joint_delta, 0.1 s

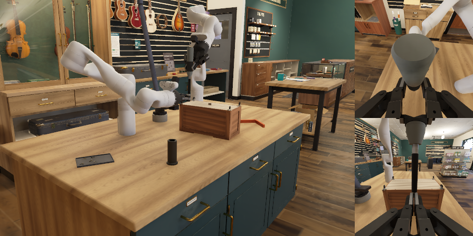R joints -67 71 -60 106 -23 66 124, 414 -254 239, -9 99 -8, 100 9 0, 2. L joints 63 22 28 88 -62 47 -105, 413 -219 384, 10 -76 -64, -99 -13 1, 30. Camera 1226 -1304 464, -62 75 -24, 77 64 1

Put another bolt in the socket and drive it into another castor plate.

R499501500499499502500498 L503501501498506501495470
